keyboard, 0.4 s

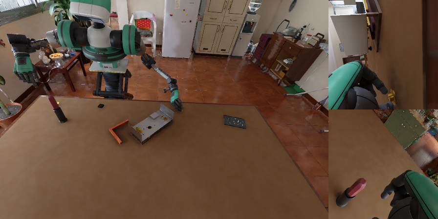R -669 496 703, 0 100 0, 37 0 -93, 23, tips 15 21 124, 15 74 125, 7 44 74, -10 40 66, -21 39 59. L 176 736 823, 68 61 -40, 47 4 88, 6, tips 15 -31 124, 16 -62 126, 6 -43 75, -10 -40 66, -21 -39 60. Base. Camera 1515, 5 68 74, 100 -7 0

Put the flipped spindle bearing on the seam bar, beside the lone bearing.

R> x1 L> f4
